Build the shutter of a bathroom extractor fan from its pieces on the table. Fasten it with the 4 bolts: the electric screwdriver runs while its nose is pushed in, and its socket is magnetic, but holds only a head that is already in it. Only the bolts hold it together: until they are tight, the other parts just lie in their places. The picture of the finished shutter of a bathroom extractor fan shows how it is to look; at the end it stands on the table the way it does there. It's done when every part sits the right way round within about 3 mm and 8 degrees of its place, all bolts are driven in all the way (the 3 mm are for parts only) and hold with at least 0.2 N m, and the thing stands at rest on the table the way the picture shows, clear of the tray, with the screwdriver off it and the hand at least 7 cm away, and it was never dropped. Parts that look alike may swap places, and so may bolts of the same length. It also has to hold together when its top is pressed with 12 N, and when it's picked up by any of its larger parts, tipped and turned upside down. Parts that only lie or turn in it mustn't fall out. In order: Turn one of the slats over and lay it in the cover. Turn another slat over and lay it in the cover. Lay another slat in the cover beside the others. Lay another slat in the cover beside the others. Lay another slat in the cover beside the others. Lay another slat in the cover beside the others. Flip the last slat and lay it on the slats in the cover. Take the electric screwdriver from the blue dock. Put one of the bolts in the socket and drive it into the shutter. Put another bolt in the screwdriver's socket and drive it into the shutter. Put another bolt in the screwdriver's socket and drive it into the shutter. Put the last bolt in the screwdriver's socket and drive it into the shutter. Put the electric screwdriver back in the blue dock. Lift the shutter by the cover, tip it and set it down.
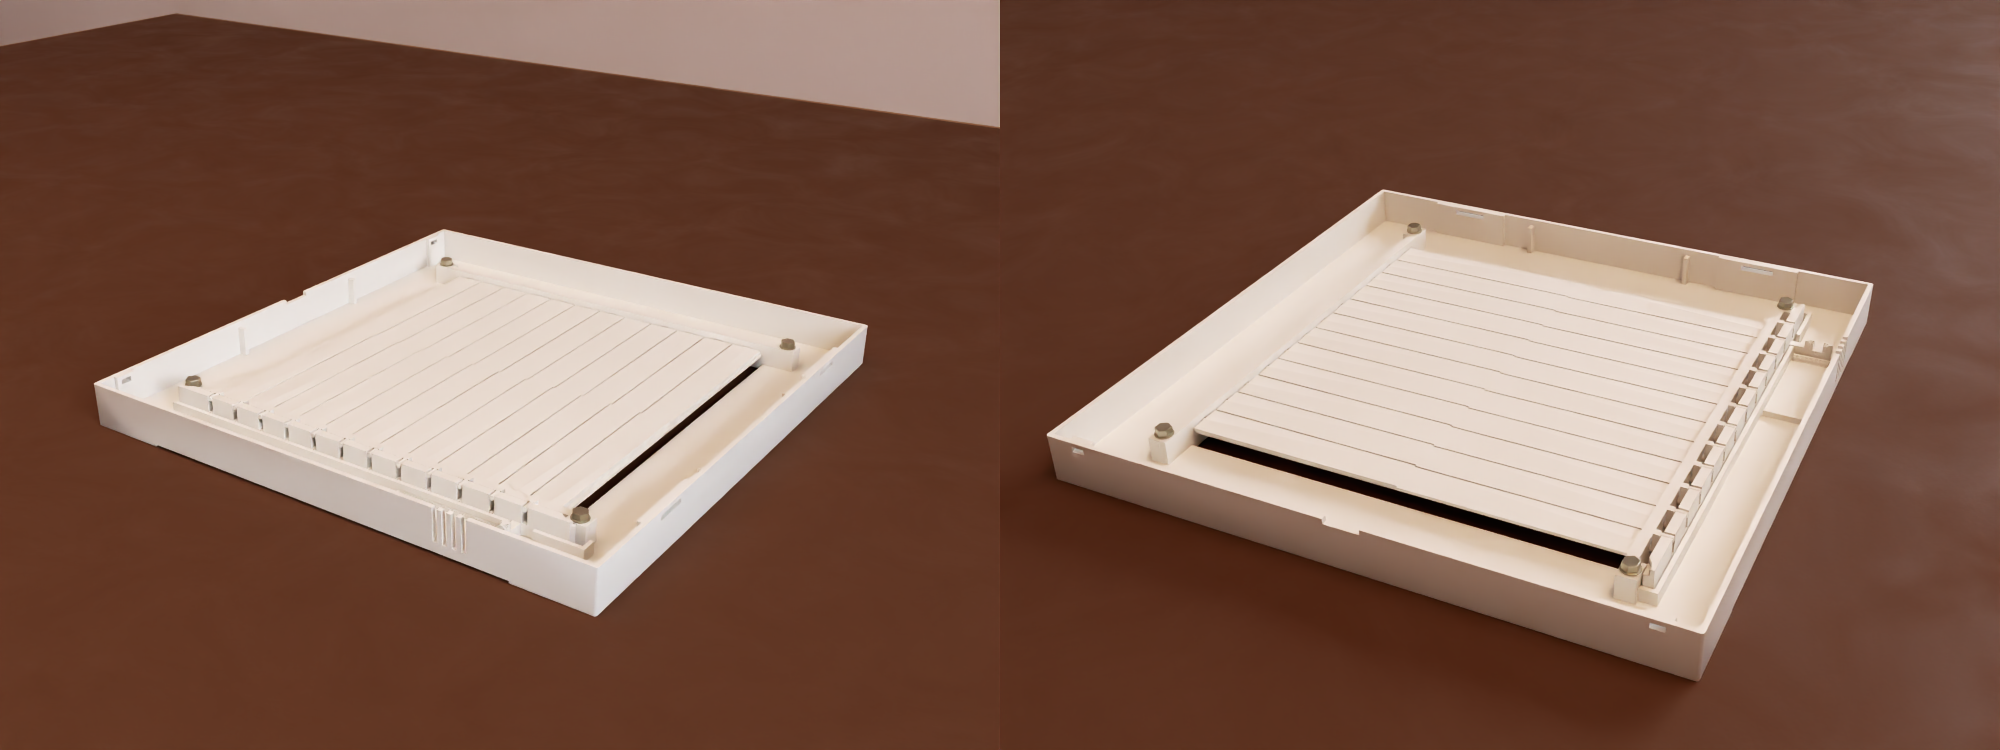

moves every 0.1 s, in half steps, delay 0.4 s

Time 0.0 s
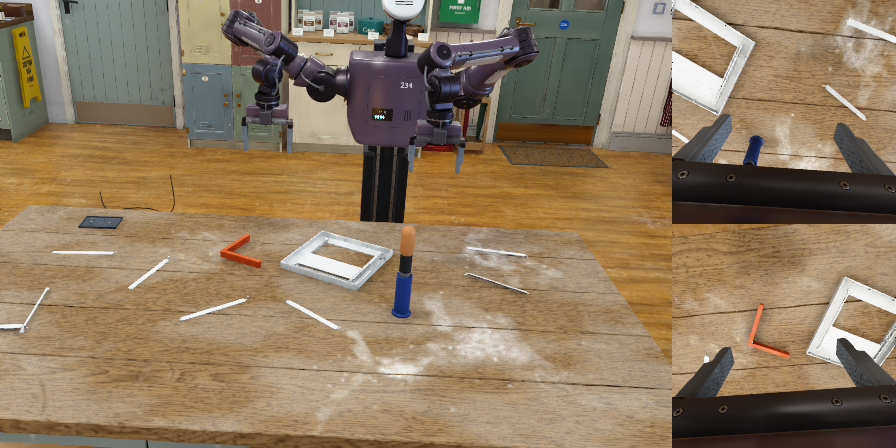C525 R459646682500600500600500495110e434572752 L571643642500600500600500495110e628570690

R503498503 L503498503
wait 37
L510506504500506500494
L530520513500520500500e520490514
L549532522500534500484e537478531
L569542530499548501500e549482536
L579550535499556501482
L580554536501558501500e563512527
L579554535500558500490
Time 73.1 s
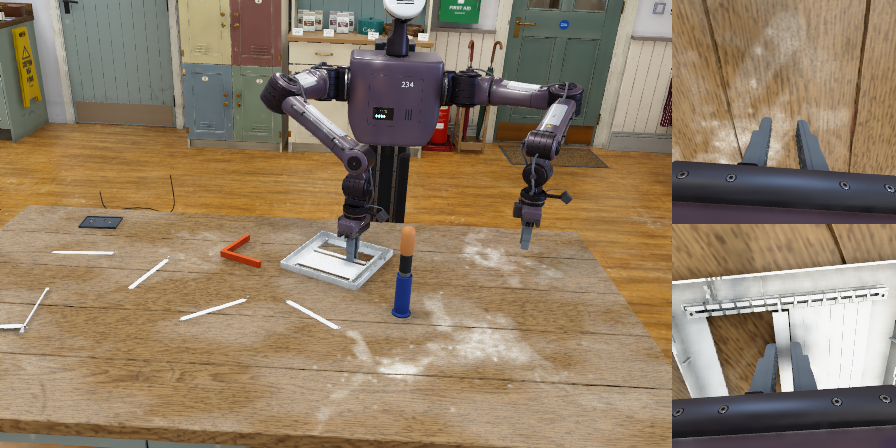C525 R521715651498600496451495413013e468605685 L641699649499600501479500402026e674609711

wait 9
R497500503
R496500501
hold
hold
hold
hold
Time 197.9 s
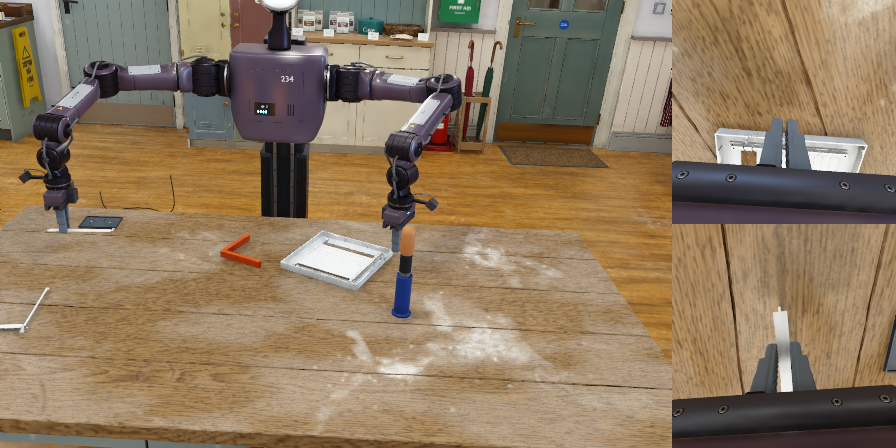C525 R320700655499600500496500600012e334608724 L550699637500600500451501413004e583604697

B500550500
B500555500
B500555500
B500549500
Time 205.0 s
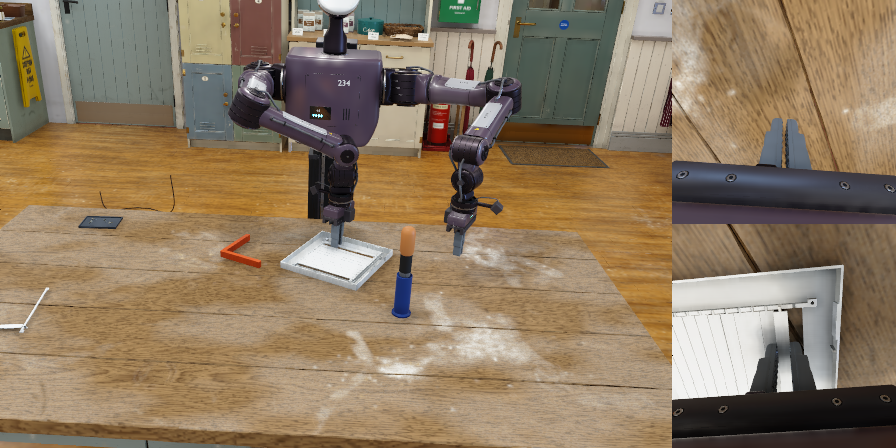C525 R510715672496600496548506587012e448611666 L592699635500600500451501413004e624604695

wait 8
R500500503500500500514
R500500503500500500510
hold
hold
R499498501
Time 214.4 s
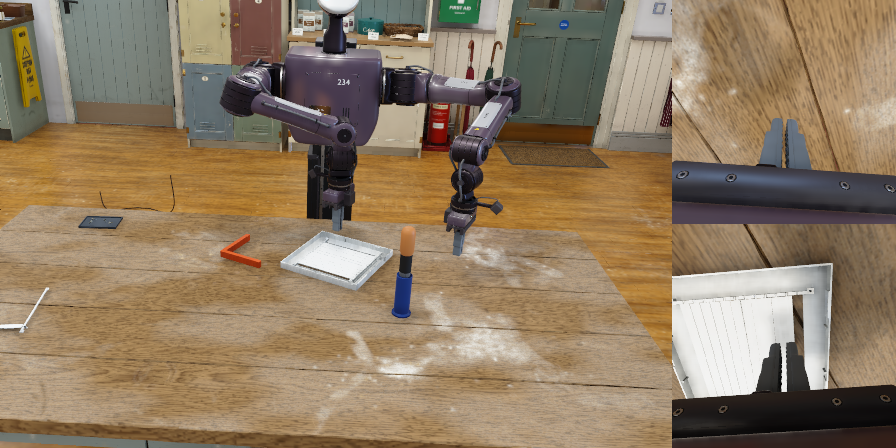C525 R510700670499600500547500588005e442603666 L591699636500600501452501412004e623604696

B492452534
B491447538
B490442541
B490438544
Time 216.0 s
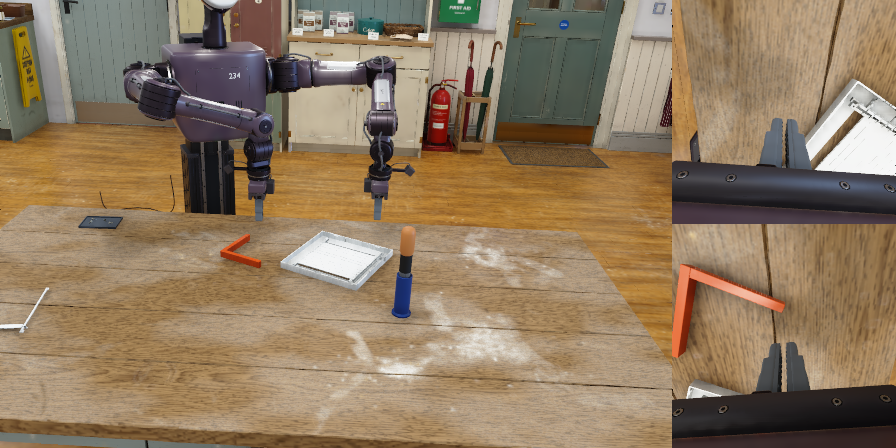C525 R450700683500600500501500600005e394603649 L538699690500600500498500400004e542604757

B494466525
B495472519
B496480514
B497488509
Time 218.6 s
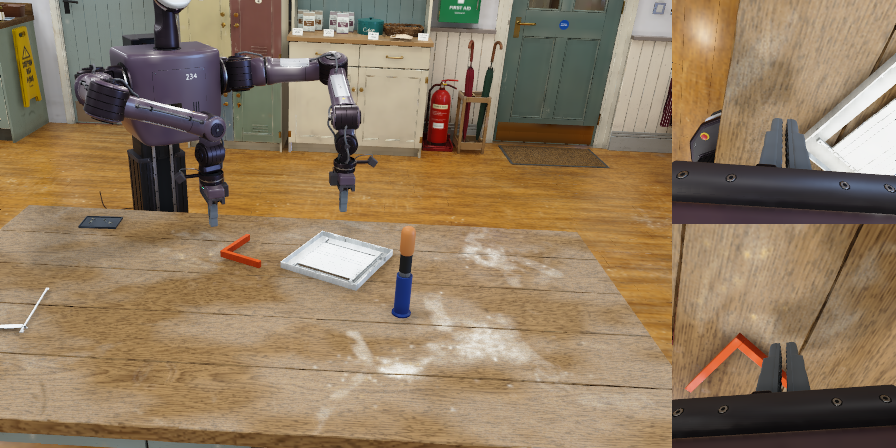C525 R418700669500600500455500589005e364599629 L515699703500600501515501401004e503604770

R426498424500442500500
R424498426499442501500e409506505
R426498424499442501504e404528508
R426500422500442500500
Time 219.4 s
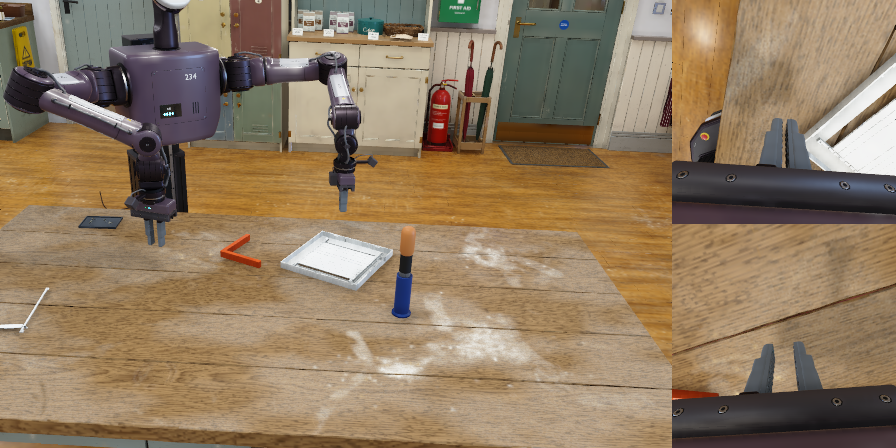C525 R386699634500600500402500522020e321595626 L515699703500600501515501401004e503604771

R427498423499440501500e464514518
R427498423500442500500
R427496423500442500504
R427498423497442500500
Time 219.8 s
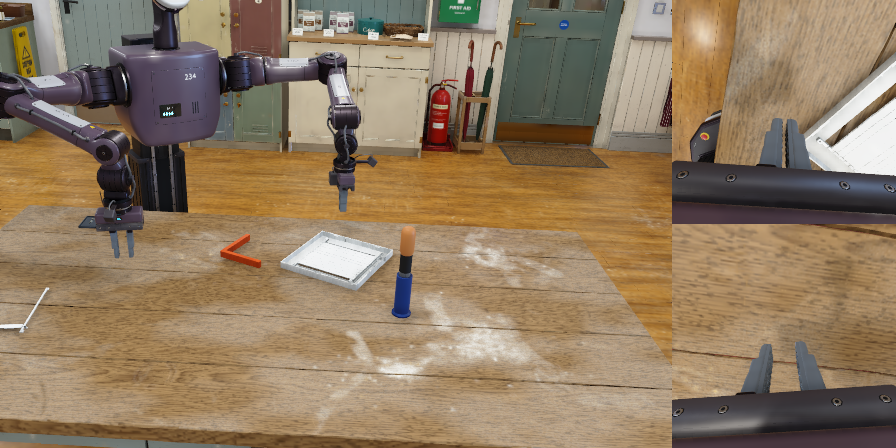C525 R370699616500600501403500478024e304599631 L515699703500600501515501401004e503604771

R427500423497442500500
R429498424500440500500
R429496424500442500504
R427498423499442501500e518506487
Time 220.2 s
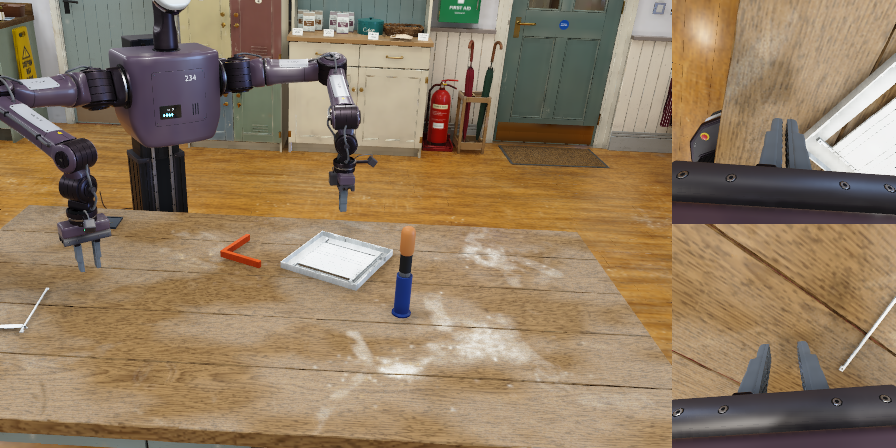C525 R353699599500600501422500437028e296601635 L515699703500600501515501401004e503604771

R429498424497442500500
R428504430500442500500
R434512433499446501500
R454528453497462500500e541528476
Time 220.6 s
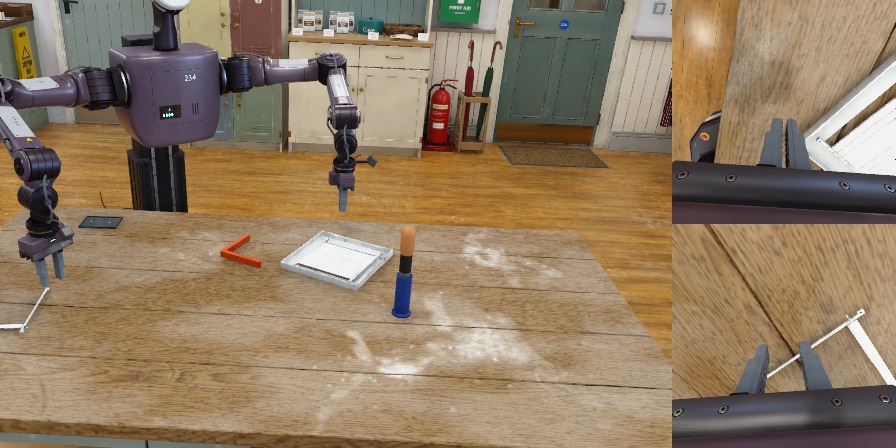C525 R337699581500600501457501410032e296601636 L515699703500600501515501401004e503604771

R478542480497482500500
R489536497499494501500
hold
hold
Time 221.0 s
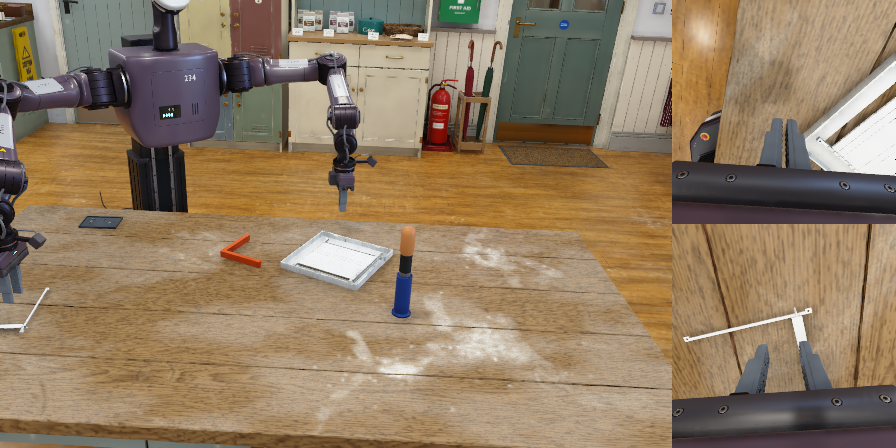C525 R322701565500600501498501400032e303603631 L515699703500600501515501401004e503604771

hold
R500498503
hold
hold
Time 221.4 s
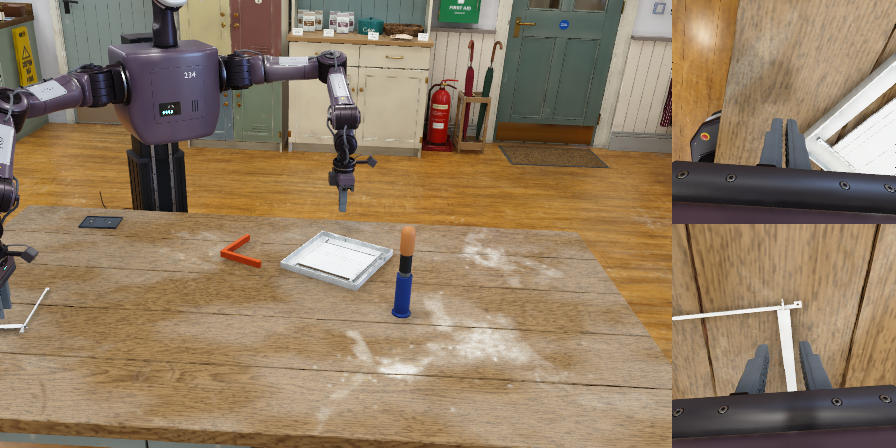C525 R319707562499600501507501400032e307607629 L515699702500600501515501401004e503603770

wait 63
R500498503500500500492
R504512501500498500500
R510532501
R511540500500498500500
R510532499499498499496
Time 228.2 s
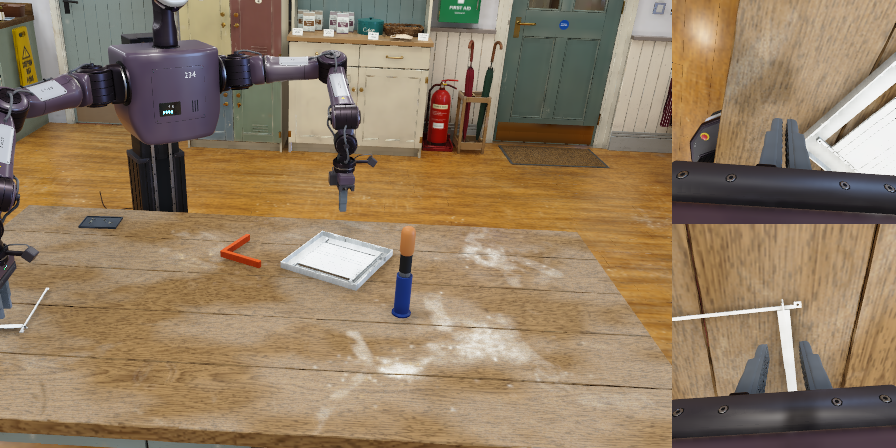C525 R319707562499600500507500400032e306607630 L515699703500600501515501401004e503603770

R507522501
R503516503
R501510501
hold
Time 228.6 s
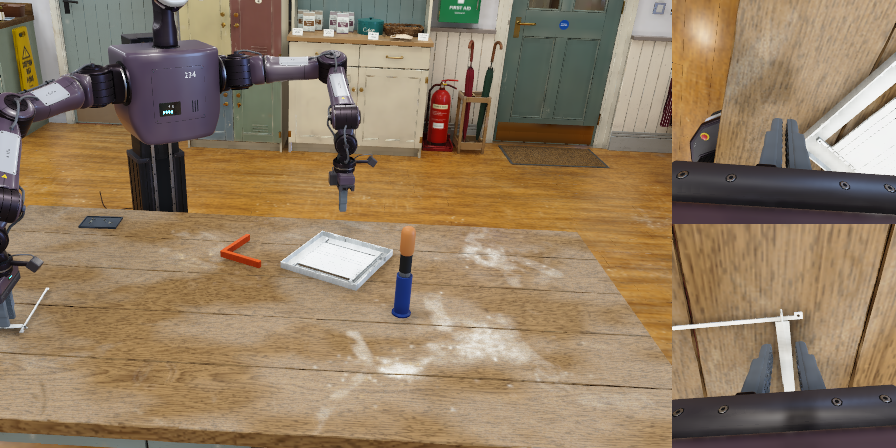C525 R321714561499600501509501400019e310611628 L515699702500600501515501401004e503603770

hold
R500498503500500500492
hold
hold
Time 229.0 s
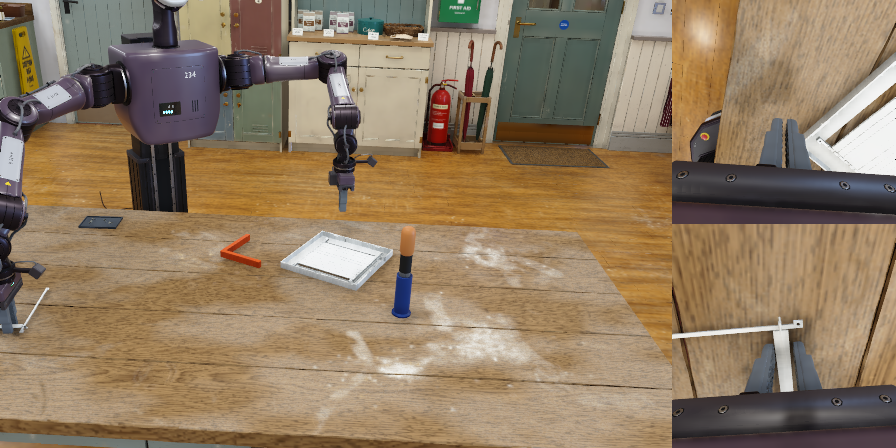C525 R321718561500600500509500400019e311613628 L515699703500600501515501401004e503603770

hold
R500498503500500500494
hold
hold
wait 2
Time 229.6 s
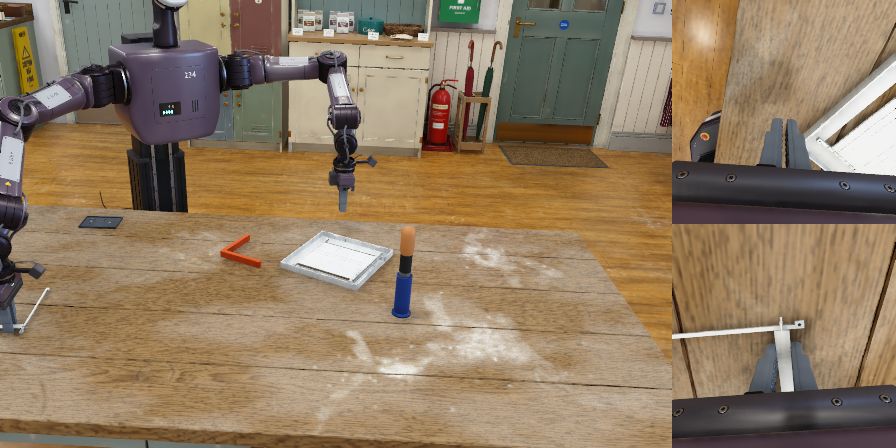C525 R321718561500600500509500400014e312613628 L515699703500600501515501401004e503603770

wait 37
R499494504 L497498500499498501500
R500466506 L477490491496486507500
R507436507503502497500 L454482478490472515507
R530426521510508487500 L431472470488458525500
R558432539519516476500 L418466463487448532500
R582448549527524468500 L413464457490444538500
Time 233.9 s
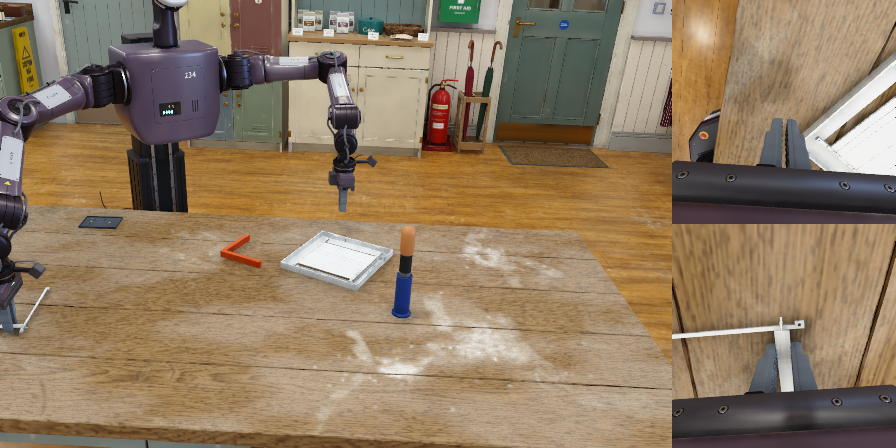C525 R321716561500600500509500400014e311613628 L514699702499600500517500402004e503603770

R596462557536528462500 L411464455493444541513
R601468560539528462500 L410462454495444544500e500504506
R601466560541526462500 L408458455498446547500
R600466562543526464500e517510494 L408458458502448548500
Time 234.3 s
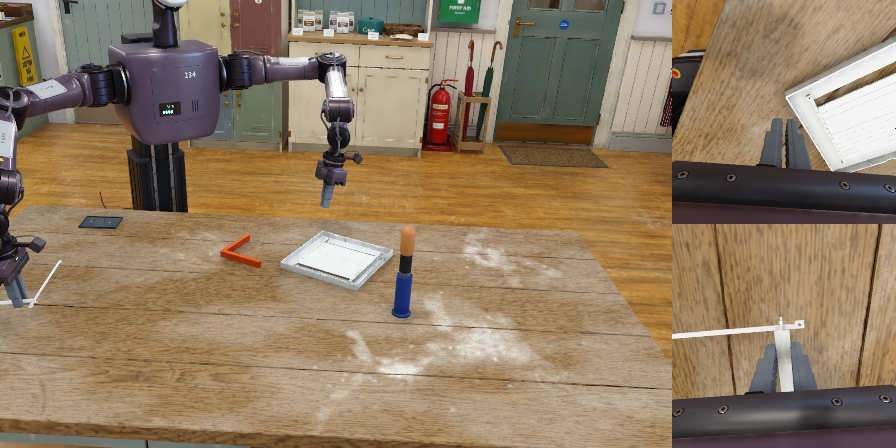C525 R330702566513599509500509400014e307607629 L498692694481597487550499413004e503604773

R601466563546526466500 L408460458505450551505
R598460560548522466500e507518499 L410456457507452552500e500512500
R600460559550520468500 L408456455511456554500
R600460562551518469500 L408454455514458557500
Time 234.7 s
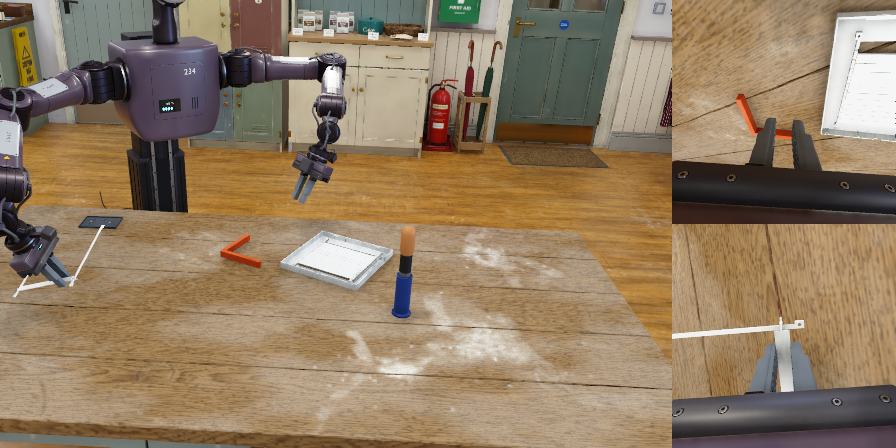C525 R353694579544585531487540409014e310607628 L478684683458587472579519442017e503605776

R598462560551516469500 L407454457515462558506
R596462560553512471500 L410456460516466560500
R594462559554510472500 L413456460519468560500
R594460559554508472500 L417458461521472558500
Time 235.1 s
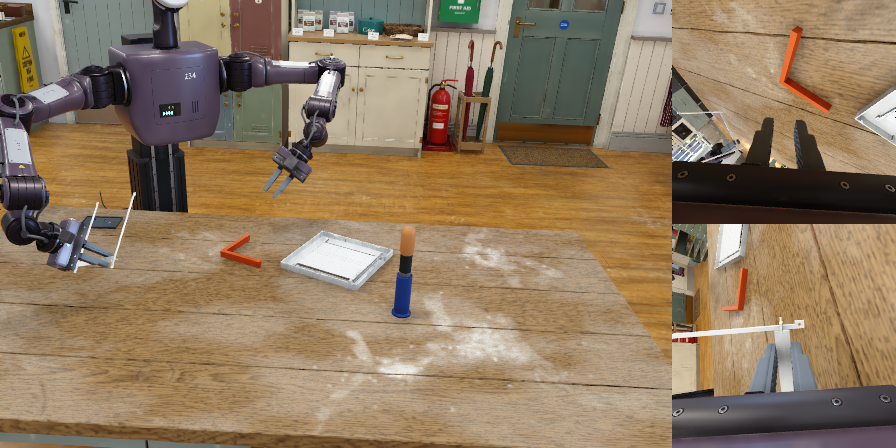C525 R375686591567557548486573433014e310611628 L458674673439569460580555474022e503609777

R591460556555506471500 L425460464519478554500e500530469
R589462553555502474500e547584519 L442468473514486543500
R583466550550500476500 L461480480510490530500
R566472542540498481500 L480490491504494516500
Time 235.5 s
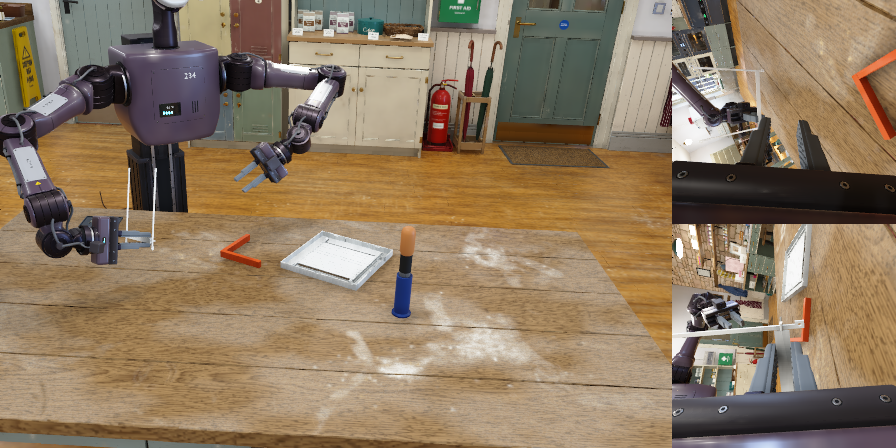C525 R396677604580520557500595468014e310623630 L439665664426545451551586502028e503615774

R544480530528498486500 L494496500
R520486517514500492500
R504496507 L497500503500500500500
R500500503500500500500 L497500503
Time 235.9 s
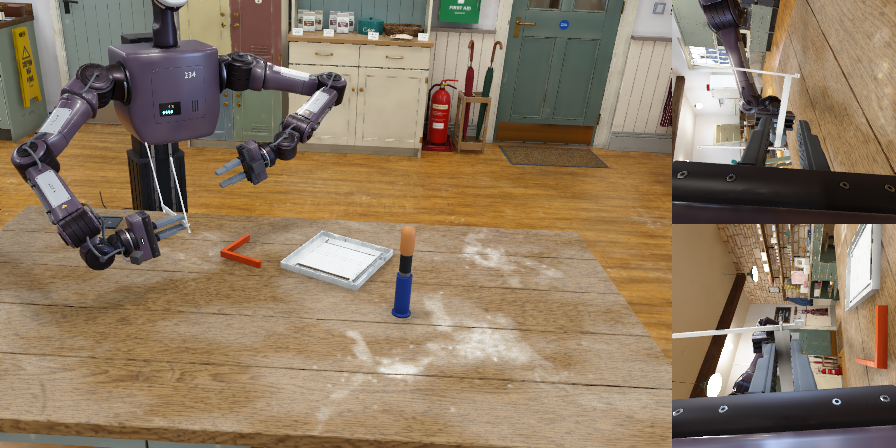C525 R415670615580482557518598506014e317641634 L427659658420529447524596516028e503620768

R500498503
hold
hold
hold
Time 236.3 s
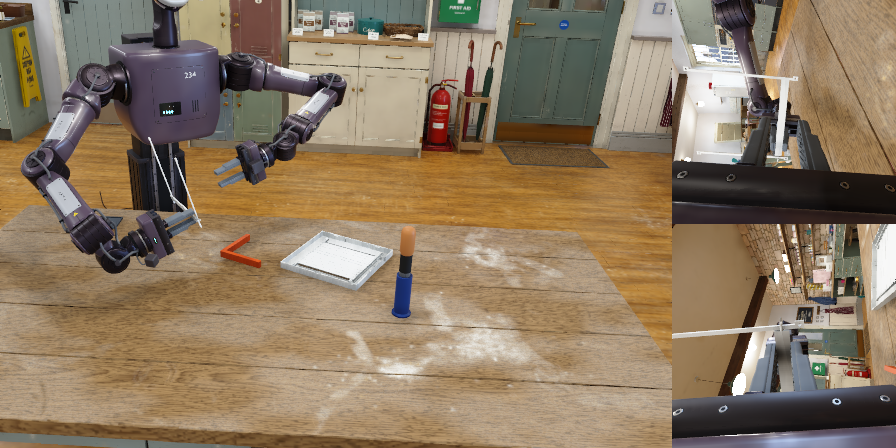C525 R419668617579472555523596516014e321648637 L427659658420528446523596516028e503621768

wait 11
L499498501500500500493
L485504493
L462512476
L447518466
L441518463499500501500
L438518463
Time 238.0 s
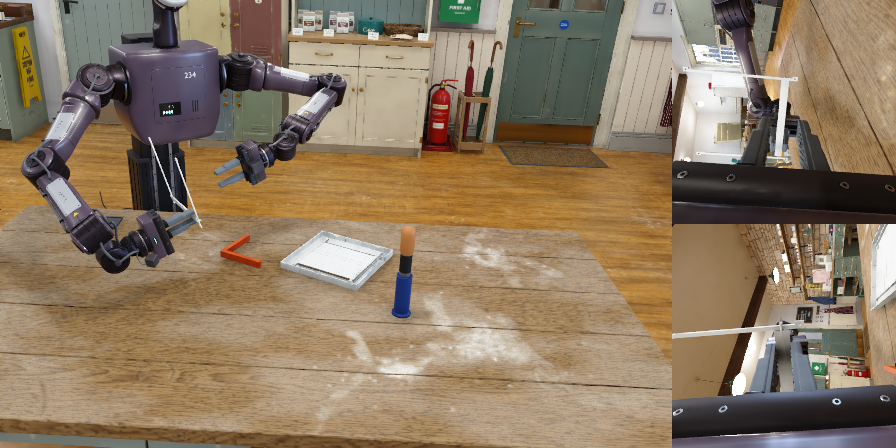C525 R419668617579473555523596515014e321648637 L427659658420528446523596516028e503621768

L438520463
L444518466500500500500e482520436
L454514473
L466508480
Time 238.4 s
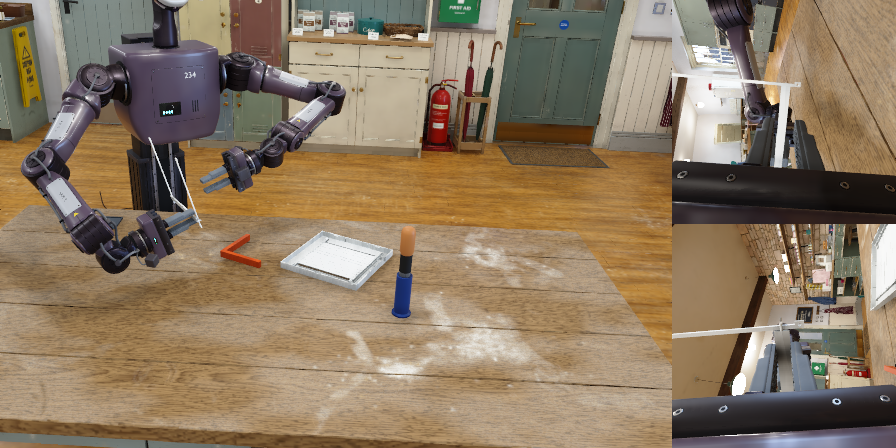C525 R419668617579473555523596515014e321648637 L416663650420527447522596516021e501626757

L477506488
L487502496
hold
hold
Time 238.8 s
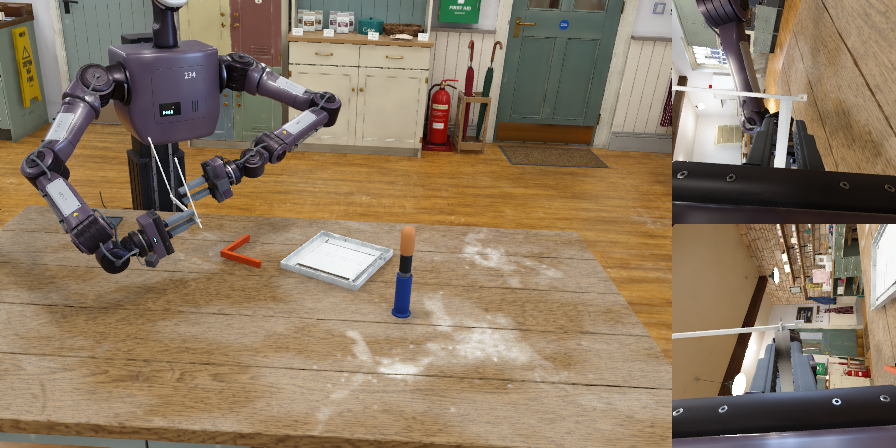C525 R419668617579473555523596515014e321648637 L404667642420527447522596516021e498631744

L501498501500500500479
hold
L500498503
hold
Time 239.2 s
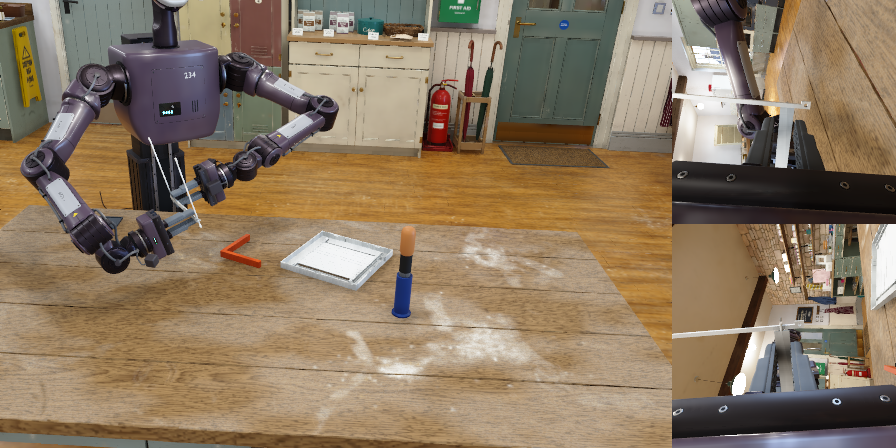C525 R419668617579473555523596515014e321648637 L401668640420527447522596516021e496633741

hold
hold
hold
hold
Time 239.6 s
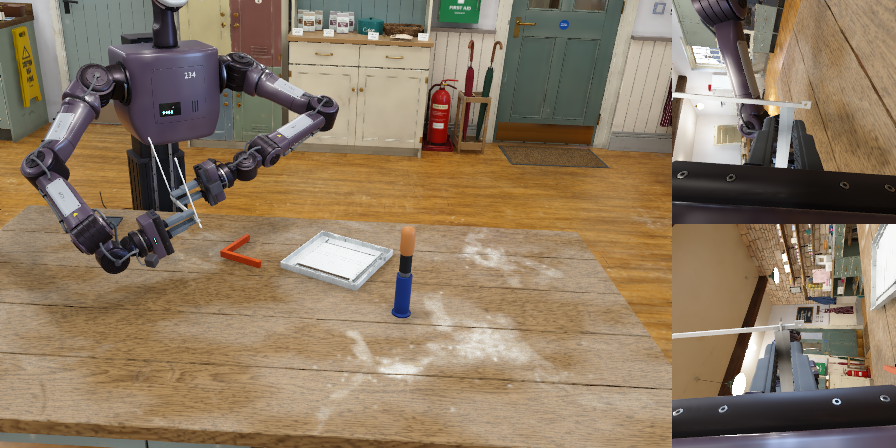C525 R419668617579472555523596516014e321648637 L401668640420527447522596516014e496633741

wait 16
R500498503500500500514
R500498503500500500512
hold
hold
hold
R486502497 L514498511
R463510483499500501500 L537492523501500499500
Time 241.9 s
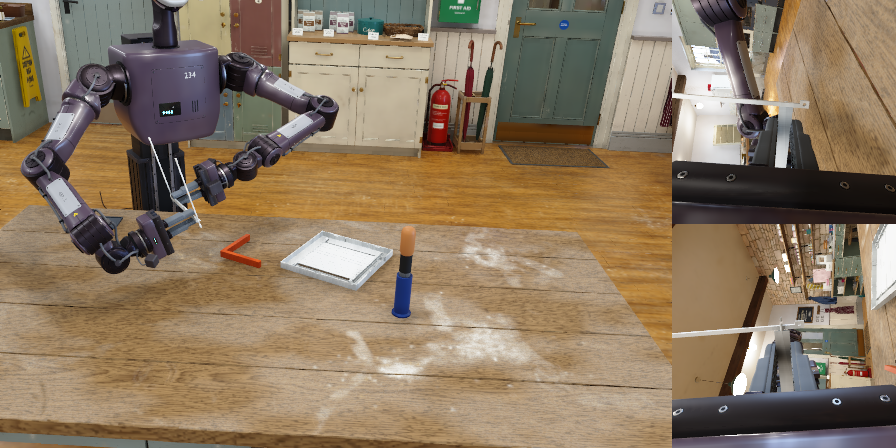C525 R419668617579472555523596516014e322648637 L401668640420527447522596516013e496633741

R441514480493500510500 L559500532507500493500
R424516488483500522500 L579516535517498486500e521458538
R417518506473500538500 L590528535526496480500
R416514523466500551500 L594534536530496476500
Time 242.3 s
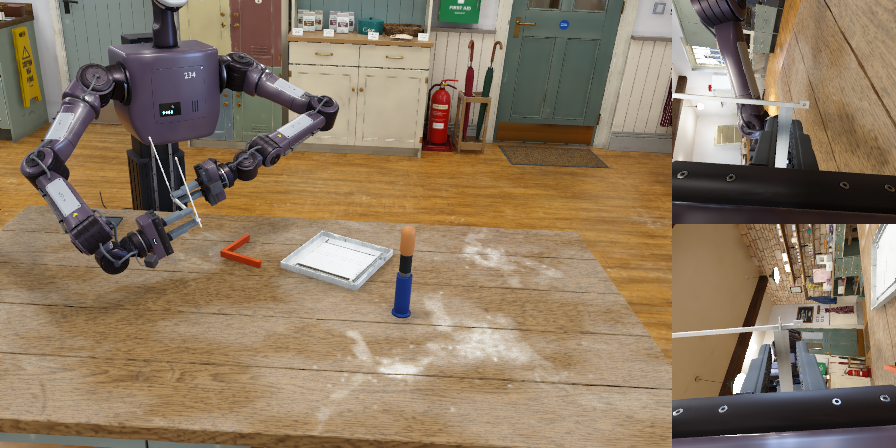C525 R418668616579472555523596516026e321647636 L402668641420527447522596516013e497632742

R418512533463498556500 L597540536531494475500
R416510532461498558500 L602540535531494472500e507458510
R416510529460500556500 L604540532531492472500
R415510528460500556500 L604540532530492473500
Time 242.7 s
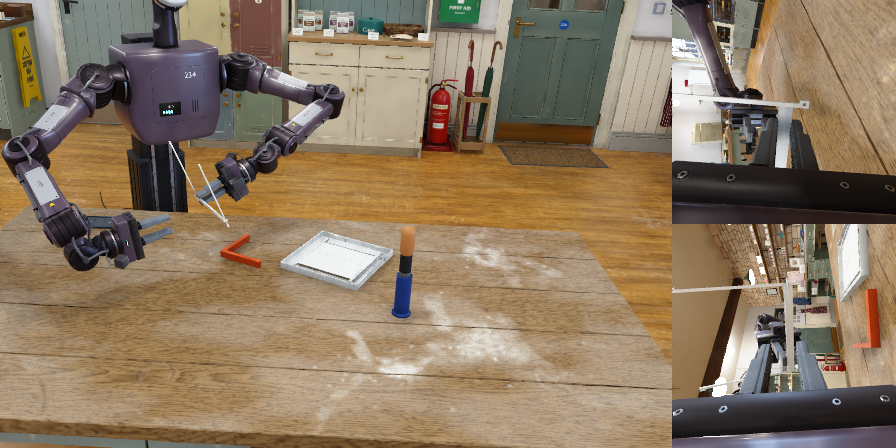C525 R402672613582493557506600503026e309638635 L418671648424541449531591528013e501624752

R411508529461498558500 L604542538530490473500
R409504528461498558500 L606540539530490471500e503470492
R408504526461500558500e469442534 L604540538529490469500
R406502525461500555500 L603538536527488471500
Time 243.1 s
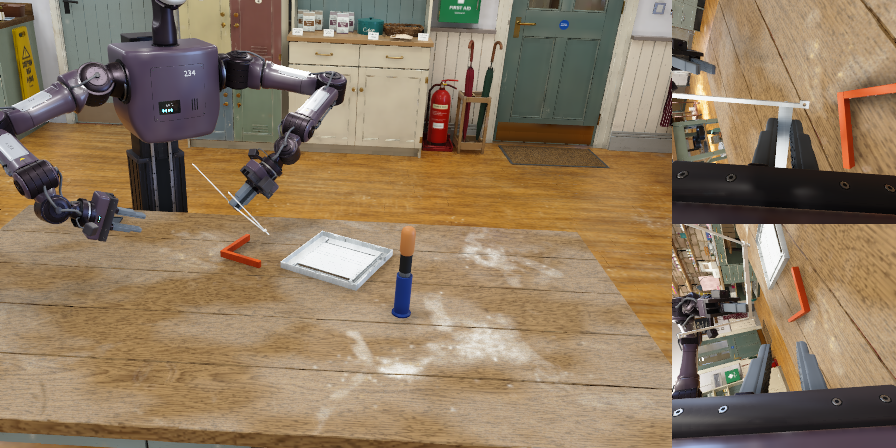C525 R383675619574545551464589474026e287623644 L440679655437566458545575549013e503616756

R409498522463498553500 L603538536527488471500
R415500522466500553500 L602540538526488469500
R429498516470500544500e500480506 L603536536524488468500
R446498514479498532500e503482500 L606536536524488468500
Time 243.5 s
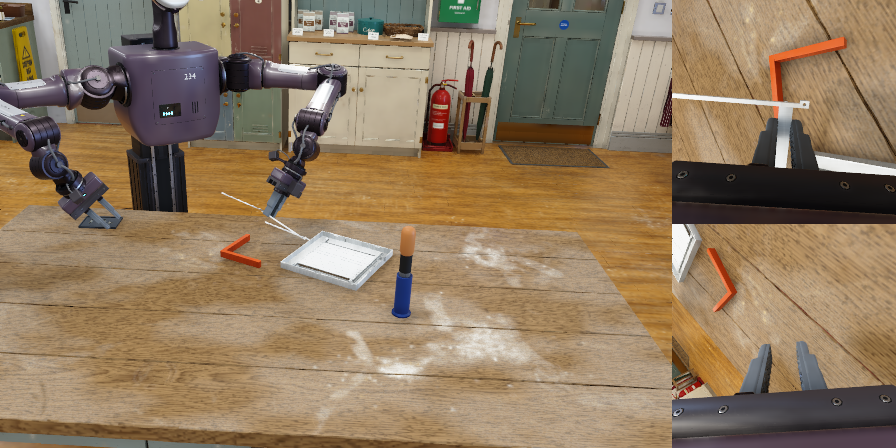C525 R362677625544584531431554452026e277606653 L464688663456585471554551567013e504610756

R467500510489500520500 L599538532523488469500
R487500504496500507500 L589544530520490472500
L563550522513492479500
L530554513507496487500
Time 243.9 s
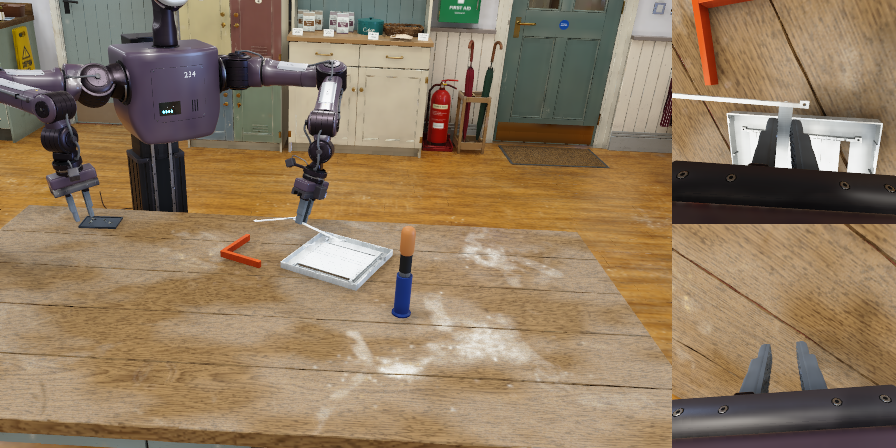C525 R344677628508600505418510443026e274596658 L486697671478597486555524580013e503607752

L510540507
hold
hold
hold
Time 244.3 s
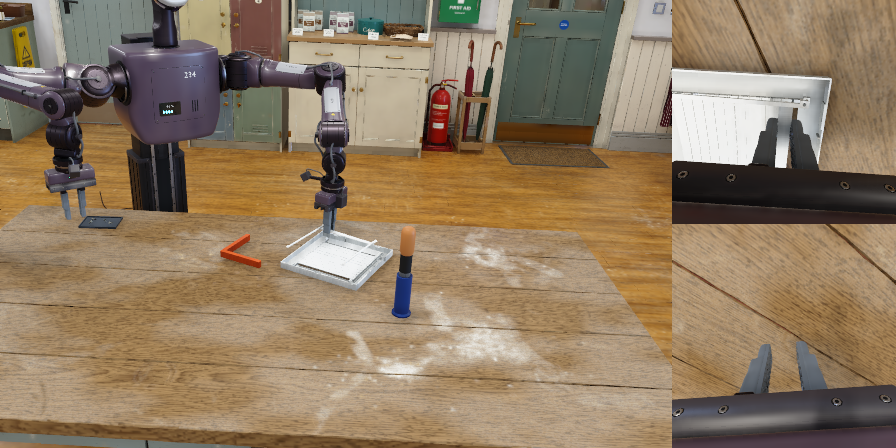C525 R340677629499600500418499442026e274594658 L505707677498600499551502586013e502608746

hold
hold
hold
hold
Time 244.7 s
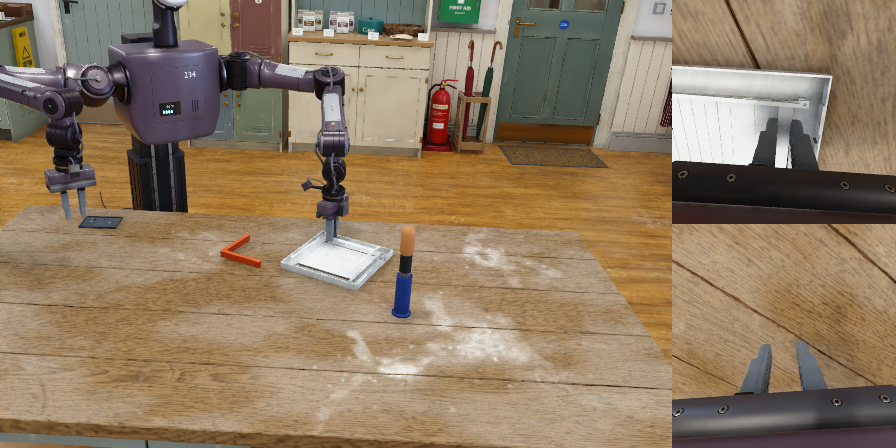C525 R340677629499600500418500442026e274594658 L507712678500600500551500586013e502611744

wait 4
L501502501
L503506503500496500500
L503510503501494499500
L504510501
L501508501
L500506503
